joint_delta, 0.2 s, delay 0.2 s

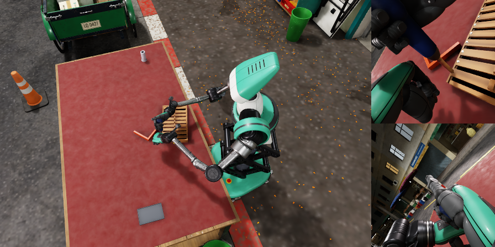R joints 43 11 -33 82 107 -35 16, 579 102 226, -22 97 9, 97 21 8, 0, tips 67 95 80, 21 44 81, 5 37 76, -12 35 70, -28 43 74. L joints 60 38 -53 94 52 -64 12, 594 108 62, 0 -1 -100, -84 54 0, 0, tips 21 -44 80, 17 -47 124, 6 -43 74, -9 -40 66, -23 -39 60. Torso joints 204. Base. Camera 374 983 1579, 3 -56 -83, -100 -3 -2

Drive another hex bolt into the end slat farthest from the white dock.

R503503500502498500507500t498502500i500500496m500503494r500501495l500500499 L500500500501500499500500t499500501i500498500m500500500r500500500l500500500
